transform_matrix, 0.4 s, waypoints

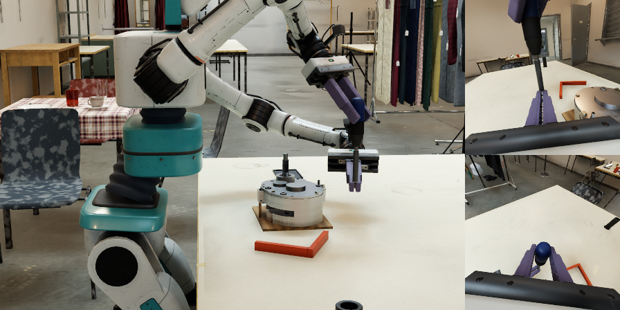R 506 -143 273, 45 -55 -71, -77 -64 0, 34. L 503 -129 102, -17 -96 -22, -98 17 0, 3. Base. Camera 140 -1693 519, 4 98 -21, 100 -4 -1
right matrix: 0.451 -0.771 0.450 0.506 -0.543 -0.637 -0.547 -0.143 0.708 0.003 -0.706 0.273; gripper: 0.034
left matrix: -0.034 -0.985 -0.170 0.503 -0.214 0.173 -0.961 -0.129 0.976 0.004 -0.216 0.102; gripper: 0.003
base: 0.000 0.000 0.000

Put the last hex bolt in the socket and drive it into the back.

right matrix: 0.449 -0.771 0.452 0.505 -0.546 -0.637 -0.544 -0.143 0.707 -0.003 -0.707 0.269; gripper: 0.024
left matrix: -0.032 -0.985 -0.171 0.502 -0.205 0.174 -0.963 -0.129 0.978 0.004 -0.208 0.104; gripper: 0.000
